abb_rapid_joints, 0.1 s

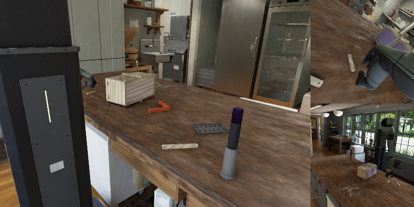R joints 35 20 86 -36 -96 75, 474 -417 43, 4 -3 -100, -44 -90 1, 15, tips 22 32 129, 23 80 130, 8 53 90, -13 48 80. Torso joints 624. Base. Camera -886 163 425, 70 -63 -32, -66 -75 2
MoveAbsJ [34.9,20.0,86.4,-36.4,-95.6,74.7], vmax, fine, tool0;
g_MoveTo 14.8;
Set_thumb [21.9,32.3,128.7];
Set_index [23.1,79.7,130.1];
Set_middle [8.0,52.6,89.6];
Set_ring [-13.3,48.4,79.6];
Set_torso [624.4];
Set_base [0.0,0.0,0.0];

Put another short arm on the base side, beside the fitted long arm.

MoveAbsJ [34.1,21.0,84.5,-37.7,-98.2,84.0], vmax, fine, tool0;
g_MoveTo 14.6;
Set_thumb [22.0,32.2,128.7];
Set_index [22.4,80.4,130.3];
Set_middle [7.9,52.9,90.1];
Set_ring [-13.3,48.4,79.7];
Set_base [-0.1,0.0,0.0];
